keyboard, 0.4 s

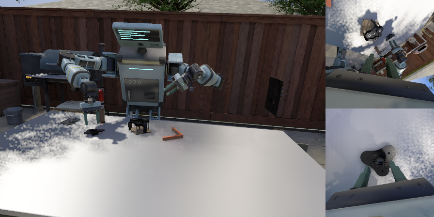R -399 454 1209, 11 98 -15, -84 0 -55, 56. L 36 263 1271, -78 62 1, -51 -63 -58, 34. Base. Camera 522, 1 28 96, 100 -5 0

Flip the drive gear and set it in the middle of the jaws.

R> d2 f25 s3 x2
